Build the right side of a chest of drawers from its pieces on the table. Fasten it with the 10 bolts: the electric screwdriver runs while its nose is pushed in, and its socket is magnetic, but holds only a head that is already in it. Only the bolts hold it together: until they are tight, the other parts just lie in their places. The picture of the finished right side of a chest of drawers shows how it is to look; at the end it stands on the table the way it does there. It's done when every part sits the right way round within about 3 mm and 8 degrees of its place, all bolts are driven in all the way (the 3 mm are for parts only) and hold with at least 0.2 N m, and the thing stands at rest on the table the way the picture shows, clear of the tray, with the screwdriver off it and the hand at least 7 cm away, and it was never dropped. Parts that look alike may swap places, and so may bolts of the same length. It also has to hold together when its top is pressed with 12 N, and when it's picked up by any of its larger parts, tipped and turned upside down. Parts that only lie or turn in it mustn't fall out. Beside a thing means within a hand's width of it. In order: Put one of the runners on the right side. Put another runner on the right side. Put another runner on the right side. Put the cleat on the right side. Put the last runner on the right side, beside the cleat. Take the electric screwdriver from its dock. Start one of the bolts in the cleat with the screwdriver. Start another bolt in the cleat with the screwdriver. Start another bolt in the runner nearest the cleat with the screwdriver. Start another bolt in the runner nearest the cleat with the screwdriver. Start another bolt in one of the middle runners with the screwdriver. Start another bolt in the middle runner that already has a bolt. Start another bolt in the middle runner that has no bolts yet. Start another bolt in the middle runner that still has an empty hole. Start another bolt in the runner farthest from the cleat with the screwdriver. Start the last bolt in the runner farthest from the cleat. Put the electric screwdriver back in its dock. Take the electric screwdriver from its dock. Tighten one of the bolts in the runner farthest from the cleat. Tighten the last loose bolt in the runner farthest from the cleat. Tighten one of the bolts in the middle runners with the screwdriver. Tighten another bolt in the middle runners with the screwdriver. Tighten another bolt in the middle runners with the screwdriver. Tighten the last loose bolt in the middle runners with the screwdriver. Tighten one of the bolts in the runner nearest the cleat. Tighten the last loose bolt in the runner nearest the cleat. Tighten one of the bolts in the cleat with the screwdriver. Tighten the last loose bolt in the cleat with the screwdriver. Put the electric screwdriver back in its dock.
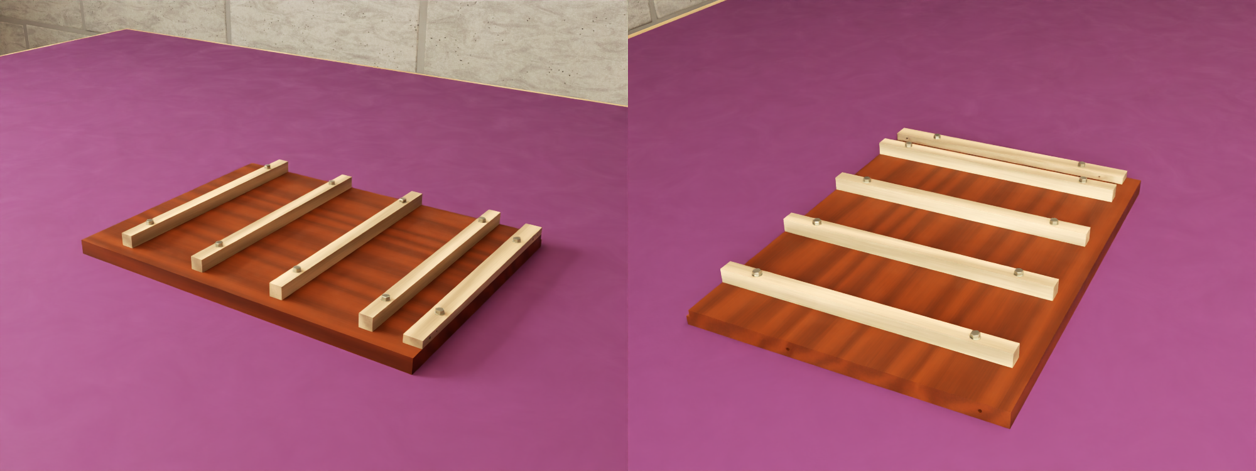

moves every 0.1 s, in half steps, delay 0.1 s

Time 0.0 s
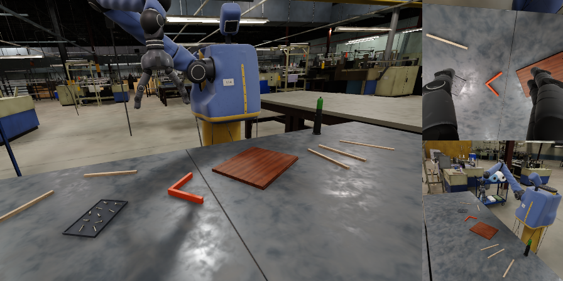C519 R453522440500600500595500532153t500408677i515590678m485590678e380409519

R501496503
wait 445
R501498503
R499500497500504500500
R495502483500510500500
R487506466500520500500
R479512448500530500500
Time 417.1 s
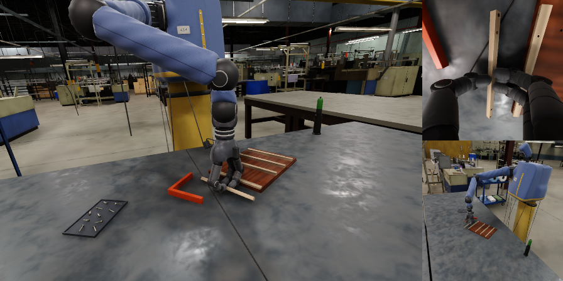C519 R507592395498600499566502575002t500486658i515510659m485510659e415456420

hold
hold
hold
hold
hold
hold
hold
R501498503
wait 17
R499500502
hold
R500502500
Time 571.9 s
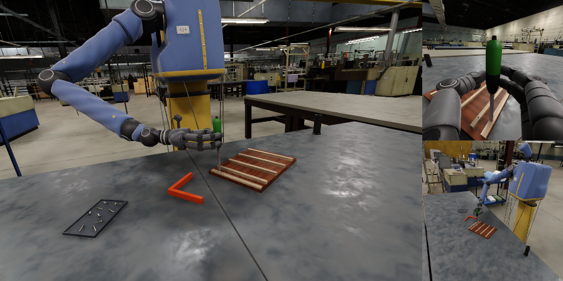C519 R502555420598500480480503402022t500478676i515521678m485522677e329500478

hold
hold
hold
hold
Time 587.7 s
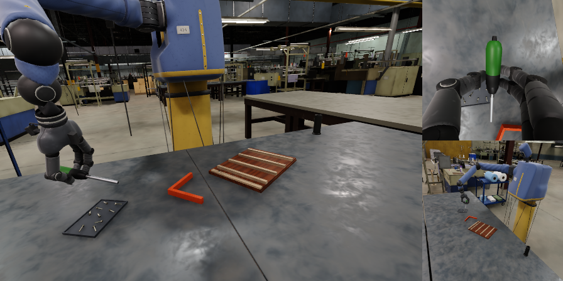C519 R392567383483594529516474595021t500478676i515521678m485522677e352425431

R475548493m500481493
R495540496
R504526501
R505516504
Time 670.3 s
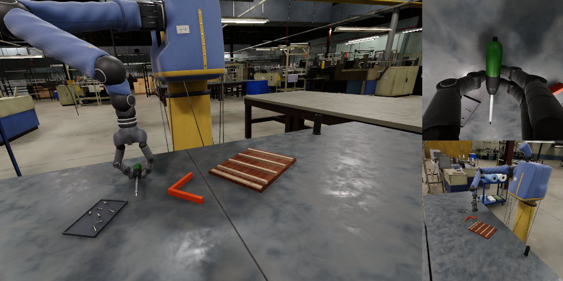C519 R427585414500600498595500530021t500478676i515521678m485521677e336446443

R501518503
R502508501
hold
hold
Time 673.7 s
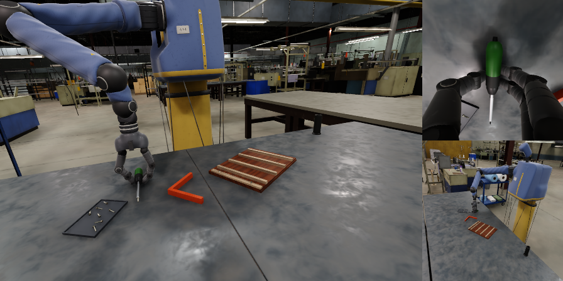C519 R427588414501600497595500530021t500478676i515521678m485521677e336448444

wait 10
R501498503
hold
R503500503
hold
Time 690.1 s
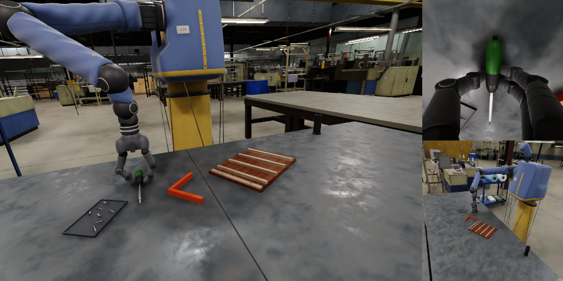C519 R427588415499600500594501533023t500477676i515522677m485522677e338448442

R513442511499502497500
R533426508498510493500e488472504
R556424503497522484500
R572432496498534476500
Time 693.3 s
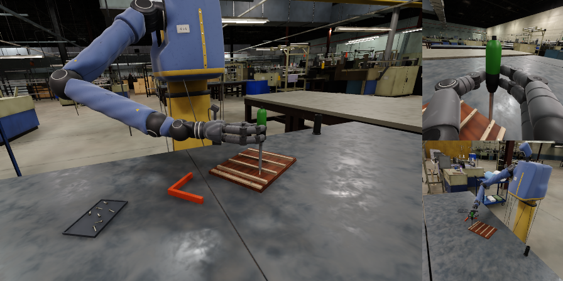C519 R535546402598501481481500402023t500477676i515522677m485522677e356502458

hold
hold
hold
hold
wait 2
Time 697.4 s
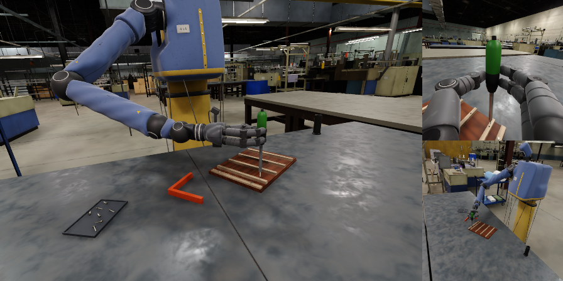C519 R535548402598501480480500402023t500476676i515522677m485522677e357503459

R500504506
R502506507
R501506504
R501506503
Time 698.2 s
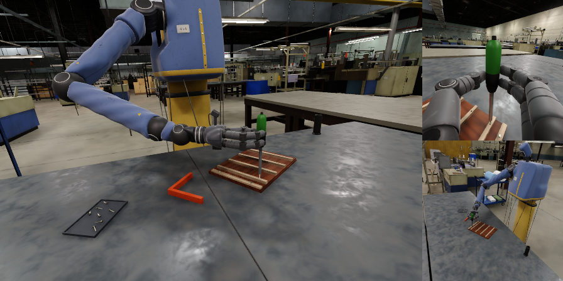C519 R535550402598501480480500402023t500476676i515522677m485522677e357505460

hold
hold
hold
hold
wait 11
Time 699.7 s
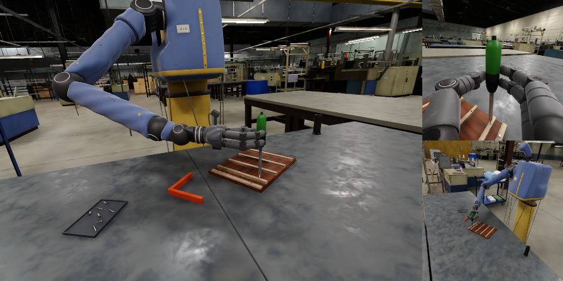C519 R535550402598501480480500402023t500476676i515522677m485522677e357505460

hold
hold
hold
hold
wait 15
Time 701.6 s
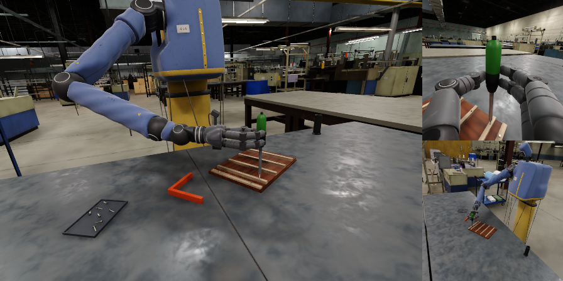C519 R535550402598501480480500402023t500476676i515522677m485522677e357505460

hold
hold
R501498503
R501500504
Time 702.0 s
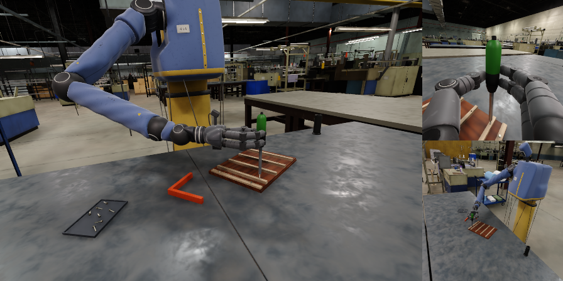C519 R535550402598501480480500402023t500476676i515522677m485522677e357505460

R501502504
hold
hold
hold
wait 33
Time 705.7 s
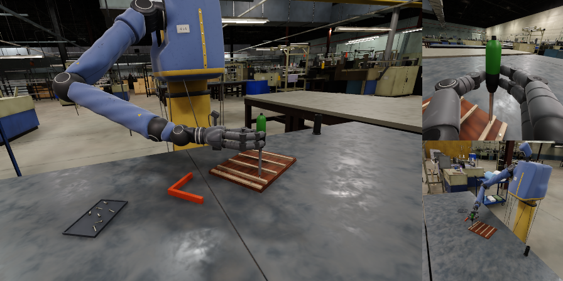C519 R535551403598501480480500402023t500476676i515522677m485522677e357505460

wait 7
R501500503
R501504503
R501506503e504498495
R501506503
R502504501
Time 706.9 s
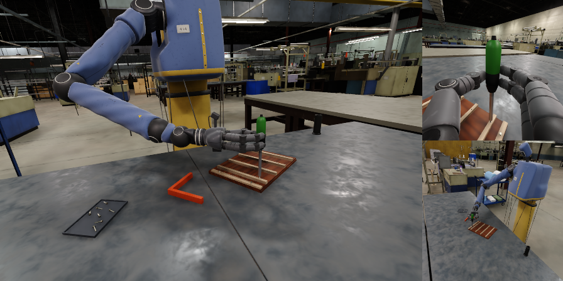C519 R535553403598501480480500402023t500476676i515522677m485522677e358505459

R501502503
hold
hold
hold
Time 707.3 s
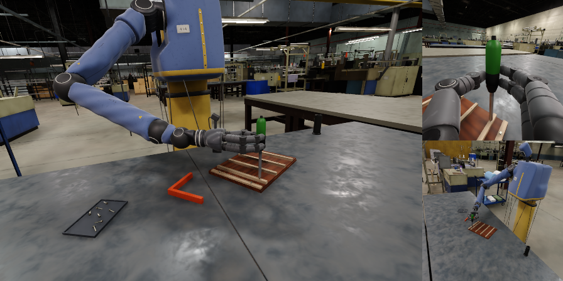C519 R535553403598501480480500402023t500476676i515521677m485522677e358505459

hold
hold
hold
hold
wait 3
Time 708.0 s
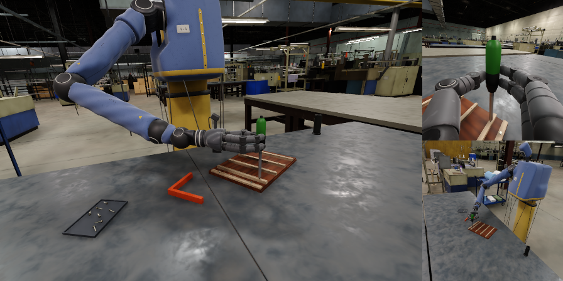C519 R535553403598501480480500402023t500476676i515521677m485522677e358505459

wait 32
R501502503
R501506503
R501506503
R501506503
hold
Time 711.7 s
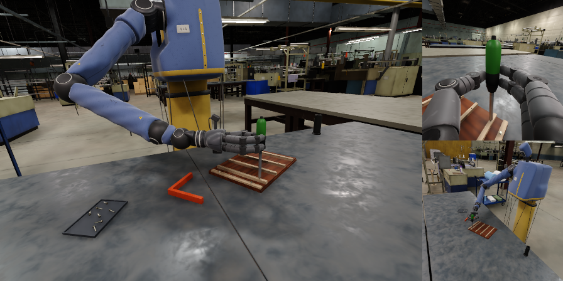C519 R535554403598501480480500402023t500476676i515521677m485522677e358506460

hold
R499504502
hold
hold
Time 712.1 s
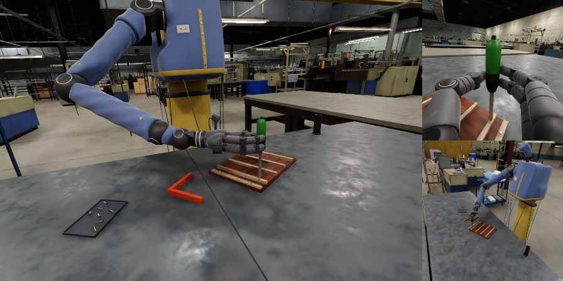C519 R535554403598501480480500402023t500476676i515521677m485522677e359506460

hold
hold
hold
hold
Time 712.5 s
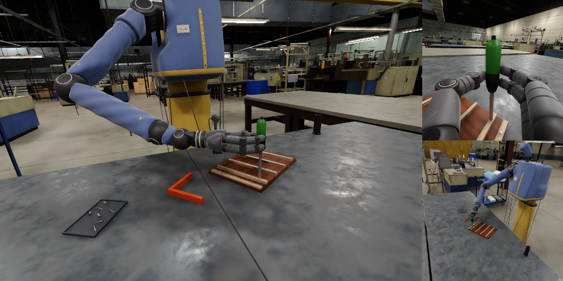C519 R535554403598501480480500402023t500476676i515521677m485522677e359506460

hold
hold
hold
hold
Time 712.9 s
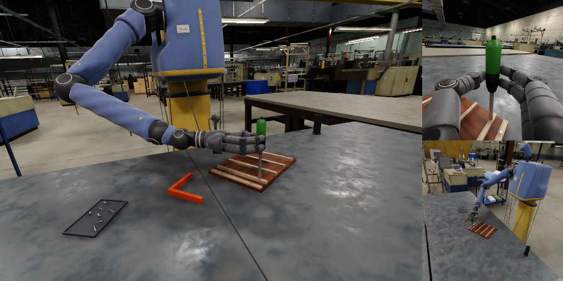C519 R535554403598501480480500402023t500476676i515521677m485522677e359506460

hold
hold
hold
hold
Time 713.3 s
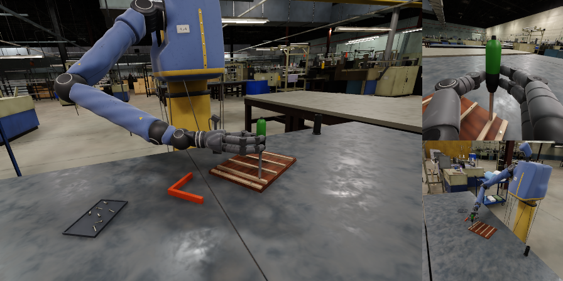C519 R535554403598501480480500402023t500476676i515521677m485522677e359506460

hold
hold
hold
hold
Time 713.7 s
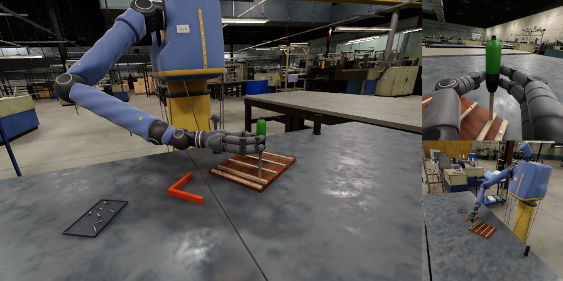C519 R535554403598501480480500402023t500476676i515521677m485522677e359506460

hold
Rm500482494
hold
hold
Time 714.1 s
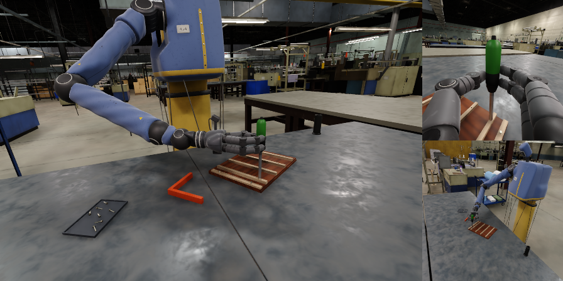C519 R535554403598501480480500402023t500476676i515521677m485522677e359506460

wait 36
R499498502
R499490502
R499486502
R502486501
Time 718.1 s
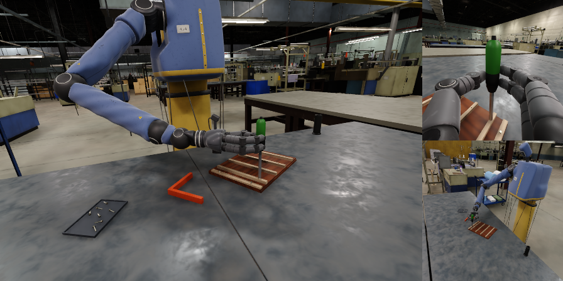C519 R535554403598502480480500402023t500476676i515521677m485522677e358505460

R504484501
hold
hold
hold
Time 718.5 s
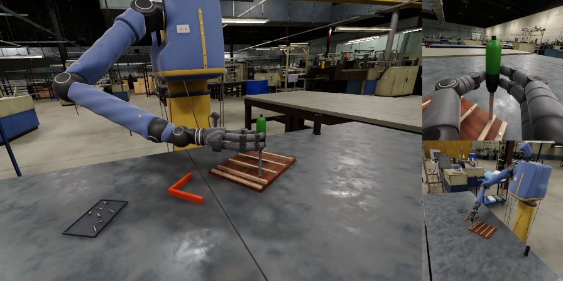C519 R535552403598501480480500402023t500476676i515521677m485522677e358505459

hold
hold
hold
hold
hold
hold
hold
hold
hold
hold
hold
hold
hold
hold
hold
hold
hold
hold
hold
Rm500481493
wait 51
R501492503
R501488503
R501480503
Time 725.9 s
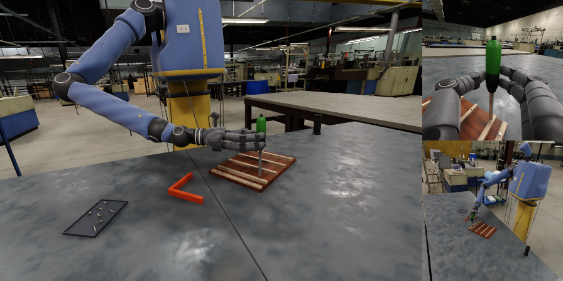C519 R535551402598501480480500402023t500476676i515521677m485522677e357505459

R497472501
R483458494499500502500
R464450487500498506500e460452488
R439456476500498517500
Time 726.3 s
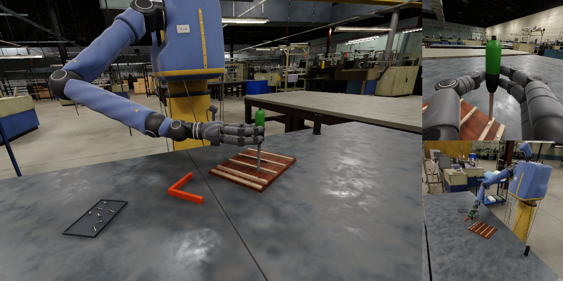C519 R531544401598503480480500402023t500476676i515521677m485522677e353499458

R422468470501496528500
R419478464502496535500e438404478
R428484465502496537500
R433492467503496539500
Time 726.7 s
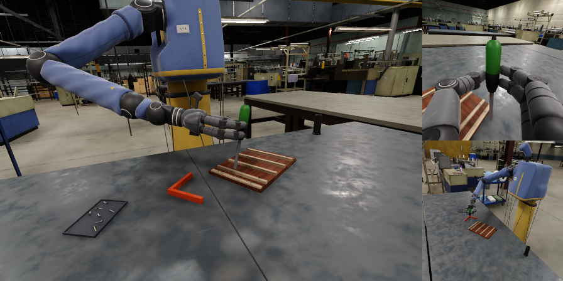C519 R515540394595525482482497402023t500476676i515521677m485522677e340481454

R435500468503494539500e475418476
R435504468503494539500
R433510467503494539500
R434512470503492539500
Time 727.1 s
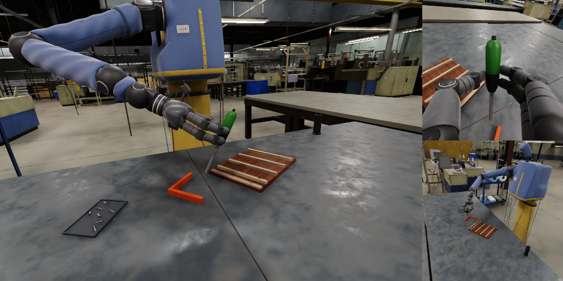C519 R503542387587547485486495401023t500476676i515521677m485522677e336469451

R434516470503492539500e511440470
R437518469503492539500
R437522469505494540500
R441526470505494540500
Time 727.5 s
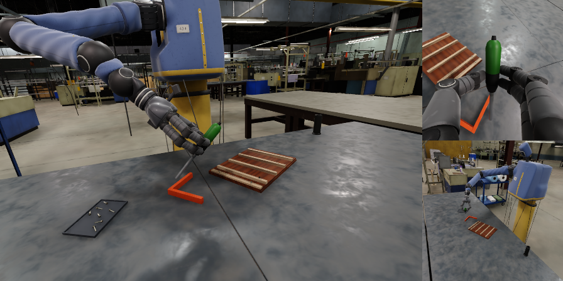C519 R487548380570570491493494400023t500476676i515521677m485522677e338456445

R441530468504492542500e545460459
R441534470504492542500
R440534472505492540500
R440540472505492540500e562474457
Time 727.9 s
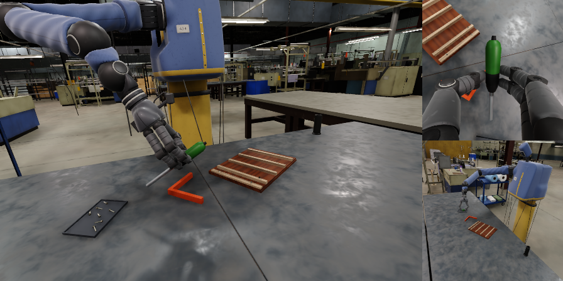C519 R475554374552585495499495400023t500476676i515521677m485522677e344450440

R441544470505492540500
R441552468506492536500
R443556471506494532500
R451556478503496522500e551506478
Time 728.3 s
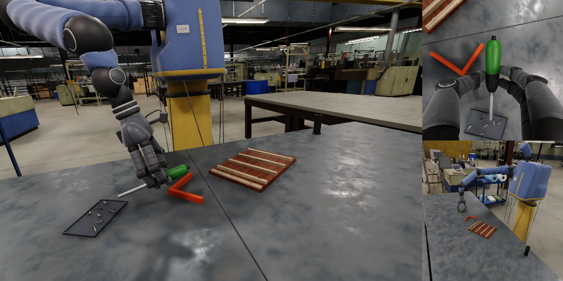C519 R462565368530595501505500400023t500476676i515521677m485522677e355446432

R464552487502498513500
R474548495
R485542499
R491530501
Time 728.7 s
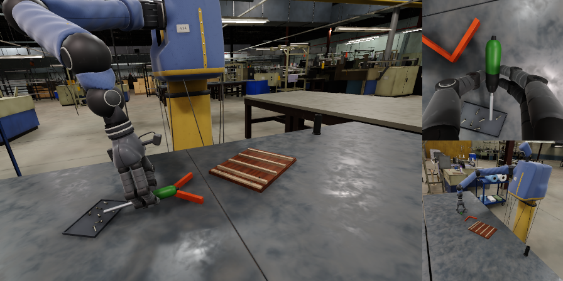C519 R454577365522597503507502400023t500476676i515521677m485522677e361448430

R497516503497500501500
hold
hold
hold
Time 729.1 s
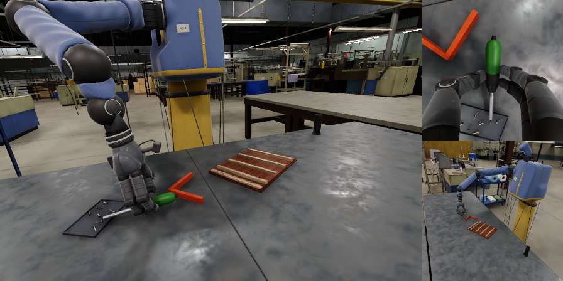C519 R453580365522598502507501400023t500476676i515521677m485522677e362451430

hold
hold
hold
hold
R501496503
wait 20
Ri500480493
hold
hold
hold
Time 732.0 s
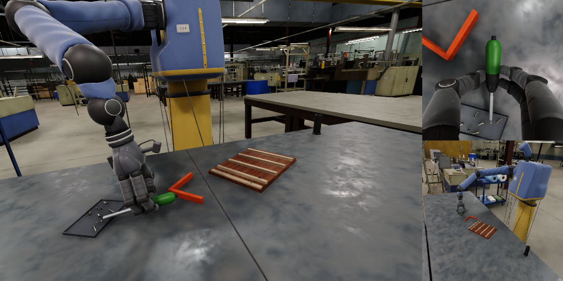C519 R453580365522598502507501400023t500476676i515521678m485522677e362451430

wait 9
R497500503
R494504504
R496506505
R501504504
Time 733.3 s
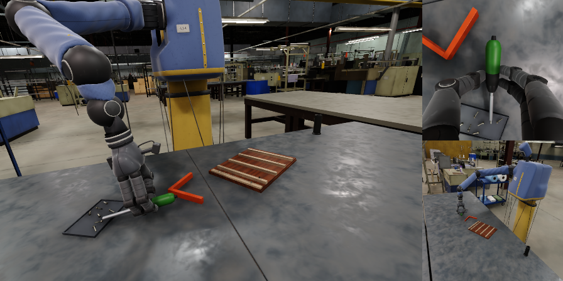C519 R453581365522598502507501400023t500476676i515521678m485522677e361451431

R501502503
hold
Ri500480492
R501496503
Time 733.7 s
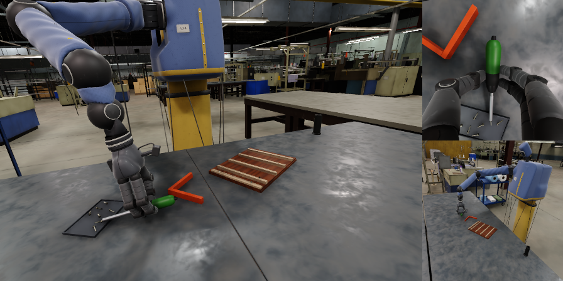C519 R452583365522598502507501400023t500476676i515521678m485522677e361452431

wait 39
R499496502
R497496503
R493496502
R493494502500498500500
R491494501
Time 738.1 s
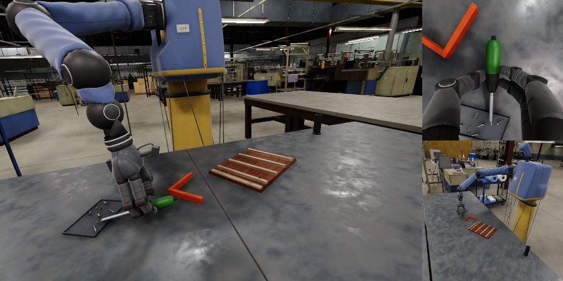C519 R451583365522598502507501400023t500476676i515521678m485522677e361452431

R489496500500498500500
R487496500
R486496497e501496498
R487496495
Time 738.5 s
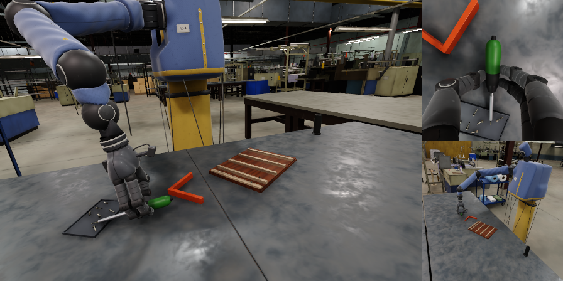C519 R449583364522598503508501400023t500476676i515521678m485522677e360452431

R487496495500502500500
R488494493500504500500
R486494491500506500500
R486494491500506500500
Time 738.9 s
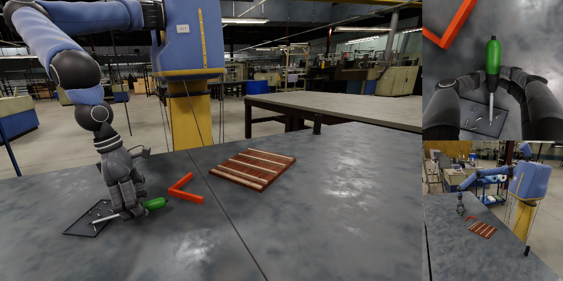C519 R446583363522598503506501400023t500476676i515521678m485522677e359451432

R488494491500506500500
R486494491500506500500
R486496491498506499500
R484496490497506501500
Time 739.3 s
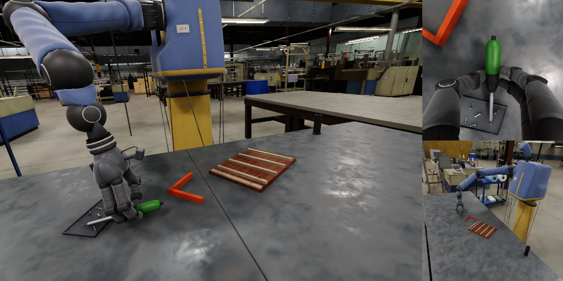C519 R443583360522598502502502400023t500476676i515521678m485522677e358451432

R484496490499508502500
R484494490500508500500
R486494493500506500500
R487494495500504500500
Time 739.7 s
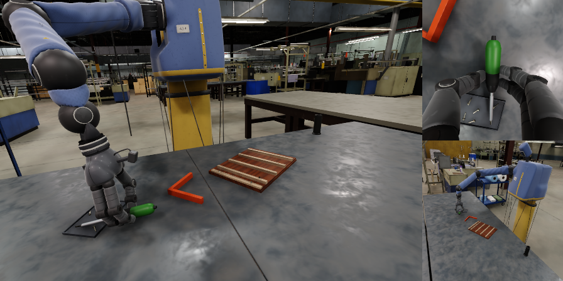C519 R439583357522598500496501400023t500476676i515521678m485522677e356452433

R492494497
R494496500
hold
hold
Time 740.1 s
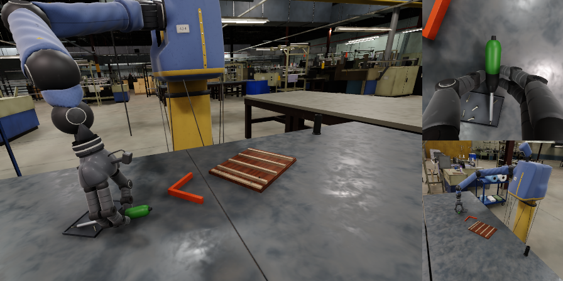C519 R438583357522598500495501400023t500476676i515521678m485522677e356452433

hold
hold
hold
hold
R501494503
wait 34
R499494502
R497496503
R497496503
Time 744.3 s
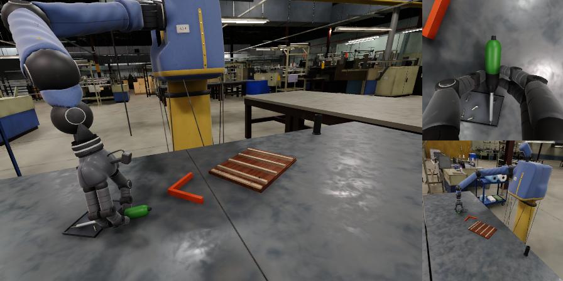C519 R437583356522598500495501400023t500476676i515521678m485522677e356452433

hold
hold
hold
hold
hold
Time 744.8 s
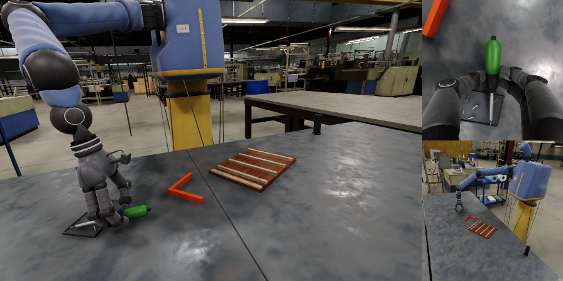C519 R437583357522598500495501400023t500476676i515521678m485522677e355452433

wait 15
Rt500523491
hold
hold
hold
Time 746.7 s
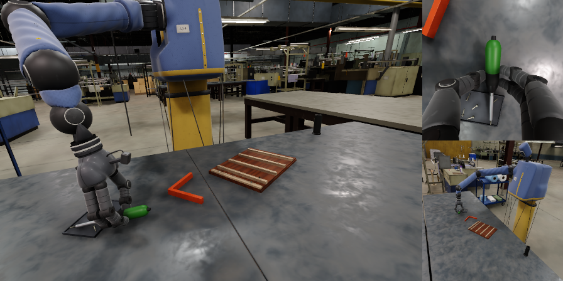C519 R437583357522598500495501400023t500476676i515521678m485522677e355452433

hold
hold
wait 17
R499494502
hold
